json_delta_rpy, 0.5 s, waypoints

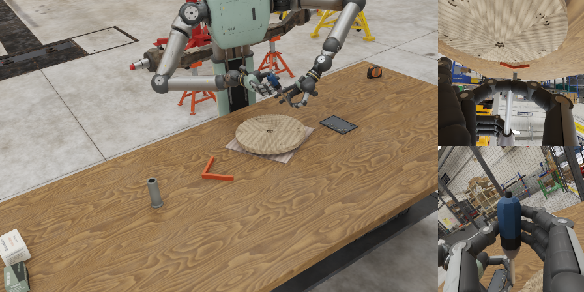R 569 -16 1046, 86 49 15, 50 -73 -46, 25, tips 0 -23 145, 23 21 147, 0 20 146, -23 19 145. L 550 66 906, 20 -75 -63, 97 26 0, 0, tips 0 8 129, 23 -88 140, 0 -5 131, -23 -88 140. Base. Camera 2112 -591 1801, -83 17 -53, 27 96 -11

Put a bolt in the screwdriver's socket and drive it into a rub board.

{"right": {"position": {"x": -1.8, "y": 1.3, "z": -5.6}, "rotation": {"roll": -0.2, "pitch": 0.5, "yaw": 0.2}, "grip": 0.08, "thumb": {"thumb_x": 0.0, "thumb_y": 31.2, "thumb_z": -14.1}, "index": {"index_x": 0.0, "index_y": -18.5, "index_z": -7.1}, "middle": {"middle_x": 0.0, "middle_y": -18.7, "middle_z": -6.7}, "ring": {"ring_x": 0.0, "ring_y": -19.1, "ring_z": -8.5}}, "left": {"position": {"x": -0.1, "y": -1.1, "z": -0.1}, "rotation": {"roll": -0.2, "pitch": -0.1, "yaw": -0.1}, "thumb": {"thumb_x": 0.0, "thumb_y": -3.0, "thumb_z": -2.2}, "index": {"index_x": 0.0, "index_y": -0.4, "index_z": -0.6}, "middle": {"middle_x": 0.0, "middle_y": 4.1, "middle_z": -2.2}, "ring": {"ring_x": 0.0, "ring_y": 0.0, "ring_z": 1.0}}, "base": {"forward": 0.0, "left": -0.2, "turn_left": 0.0}}
